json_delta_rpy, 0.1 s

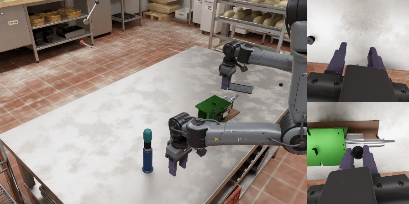R 486 -184 930, 0 0 -100, 15 -99 0, 22. L 297 382 856, 0 0 -100, 3 -100 0, 46. Base. Camera -176 953 1616, 62 -58 -53, -68 -74 1

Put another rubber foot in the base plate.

{"right": {"position": {"x": 6.4, "y": 12.8, "z": -0.5}, "rotation": {"roll": 0.1, "pitch": 0.0, "yaw": 1.1}, "grip": 0.00}, "left": {"position": {"x": -6.4, "y": 22.2, "z": -4.4}, "rotation": {"roll": -0.2, "pitch": -0.1, "yaw": -1.3}}}
